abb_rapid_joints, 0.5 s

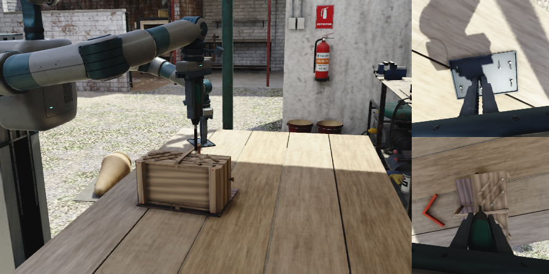R joints 99 19 -83 88 -82 99 -89, 626 -43 1052, 0 0 -100, -34 -94 0, 32. L joints 74 80 -95 94 -95 70 50, 491 607 776, 0 1 -100, -57 82 1, 7. Torso joints 671. Base. Camera 962 -1292 1329, -23 94 -26, 97 23 -2
T_ROB_R: MoveAbsJ [98.6,19.0,-83.3,88.4,-82.0,99.4,-89.2], vmax, fine, tool0;
T_ROB_R: g_MoveTo 32.4;
T_ROB_L: MoveAbsJ [74.3,79.5,-94.6,94.0,-94.9,69.9,50.3], vmax, fine, tool0;
T_ROB_L: g_MoveTo 7.2;
Set_torso [671.2];
Set_base [0.0,0.0,0.0];

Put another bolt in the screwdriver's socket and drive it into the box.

T_ROB_R: MoveAbsJ [98.1,19.0,-83.6,88.6,-82.3,99.1,-89.2], vmax, fine, tool0;
T_ROB_R: g_MoveTo 22.5;
T_ROB_L: g_MoveTo 8.6;
Set_base [0.0,-0.1,0.0];
